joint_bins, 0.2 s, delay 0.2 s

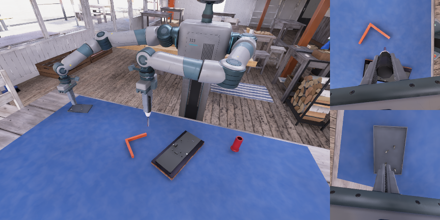R joints 42 82 -67 57 -80 66 -127, 403 -831 44, 0 2 -100, 99 15 1, 2. L joints 87 -8 -85 82 -94 95 -3, 525 -194 247, 1 0 -100, -100 6 -1, 32. Torso joints 741. Base. Camera 1121 57 726, -77 -20 -61, -29 96 4

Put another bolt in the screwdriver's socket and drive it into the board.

122 129 131 139 153 129 131 11 128 128 128 128 128 128 128 44 128 128 128 128
